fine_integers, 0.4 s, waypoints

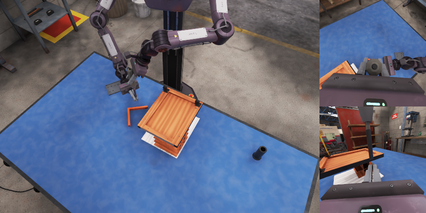R 524 -99 178, 75 65 -7, 65 -76 -1, 2. L 538 -103 361, 29 -51 -81, -87 -50 0, 29. Base. Camera 1208 247 1186, -54 -16 -83, -23 97 -4
52384,-9907,17841,-18776,-6909,-17450,230,53787,-10284,36050,23602,-13668,7547,2882,0,0,0

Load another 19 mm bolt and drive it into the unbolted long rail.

52399,-9826,17928,-18773,-6906,-17450,474,53820,-10411,35066,23607,-13667,7550,10,3,-5,-3
